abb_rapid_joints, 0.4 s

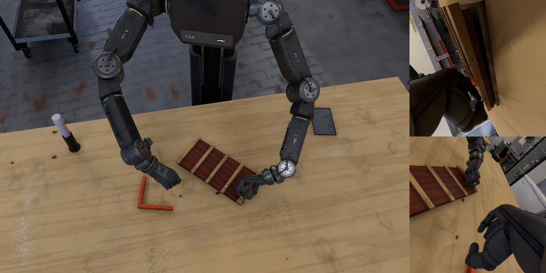R joints 74 21 -101 55 122 -46 -65, 596 -60 107, 0 0 -100, 17 99 0, 12, tips 14 22 90, 14 57 92, 5 36 62, -8 34 55, -18 33 50. L joints 34 37 -55 53 -37 49 -6, 582 208 30, 83 -36 -42, 42 91 5, 0, tips 15 -31 90, 16 -45 92, 6 -37 59, -8 -35 52, -18 -33 47. Torso joints 780. Base. Camera 1091 144 1200, -54 -8 -84, -16 99 1
T_ROB_R: MoveAbsJ [74.2,21.1,-100.7,55.2,122.4,-45.5,-64.5], vmax, fine, tool0;
T_ROB_R: g_MoveTo 11.8;
T_ROB_R: Set_thumb [13.9,22.1,90.3];
T_ROB_R: Set_index [14.3,56.5,91.7];
T_ROB_R: Set_middle [5.4,36.4,62.3];
T_ROB_R: Set_ring [-8.2,33.6,55.4];
T_ROB_R: Set_little [-18.0,32.9,50.3];
T_ROB_L: MoveAbsJ [33.7,37.1,-54.8,52.7,-37.1,48.5,-6.4], vmax, fine, tool0;
T_ROB_L: g_MoveTo 0.0;
T_ROB_L: Set_thumb [14.7,-30.8,90.3];
T_ROB_L: Set_index [15.9,-45.0,92.0];
T_ROB_L: Set_middle [5.7,-36.8,59.0];
T_ROB_L: Set_ring [-8.1,-34.7,52.4];
T_ROB_L: Set_little [-18.1,-33.0,47.2];
Set_torso [780.5];
Set_base [0.0,0.0,0.0];

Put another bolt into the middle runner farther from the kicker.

T_ROB_R: Set_thumb [13.8,21.8,90.1];
T_ROB_R: Set_index [14.9,57.3,91.6];
T_ROB_R: Set_middle [5.4,36.4,62.4];
T_ROB_R: Set_ring [-8.3,33.6,55.4];
T_ROB_R: Set_little [-17.8,32.9,50.3];
T_ROB_L: g_MoveTo 4.5;
T_ROB_L: Set_thumb [14.7,-26.8,90.4];
T_ROB_L: Set_index [14.9,-52.0,91.9];
T_ROB_L: Set_middle [5.7,-36.7,62.2];
T_ROB_L: Set_ring [-8.1,-33.4,55.3];
T_ROB_L: Set_little [-18.1,-33.0,50.2];
Set_base [0.0,0.1,0.0];
